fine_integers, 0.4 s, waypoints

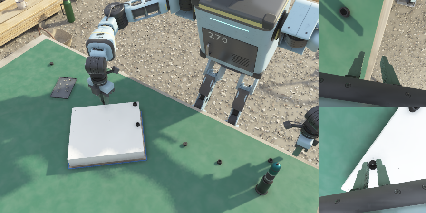R 564 -365 869, 0 0 -100, 0 100 0, 17. L 297 445 814, 0 0 -100, -100 0 0, 36. Base. Camera 1137 315 1819, -54 -36 -76, -55 83 0
56391,-36450,86892,13,31414,32,1718,29728,44532,81377,22240,-22160,1,3560,0,0,0

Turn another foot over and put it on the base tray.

56394,-36439,85188,11,31409,57,0,29753,44505,81392,22241,-22158,10,3560,0,0,0
